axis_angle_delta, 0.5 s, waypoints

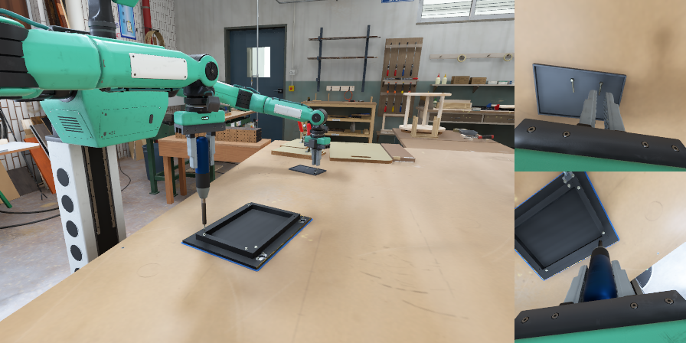R 472 -100 209, 0 0 -100, -42 -91 0, 34. L 548 660 41, 1 0 -100, 95 -32 1, 12. Base. Camera 913 -687 391, -43 86 -28, 90 44 0

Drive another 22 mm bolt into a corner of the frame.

right position: 0.0 0.0 -0.8; rotation: -0.19 -0.98 0.05 0.1; gripper: 0.0
left position: 0.0 -0.2 -1.6; rotation: 0.24 0.36 0.90 1.0
base: 0.0 0.0 0.0
